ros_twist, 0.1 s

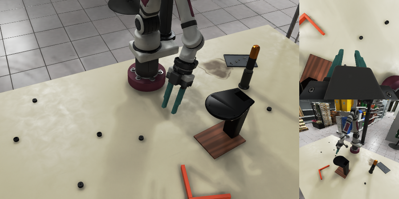R 329 -68 152, 15 -34 -93, -92 -40 0, 31. Camera 937 -445 871, -65 32 -69, 42 91 2

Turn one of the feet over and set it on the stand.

twist: {linear: {x: -0.041, y: -0.155, z: -0.170}, angular: {x: -0.20, y: -0.01, z: -0.76}}
gripper: {position: 0.031}
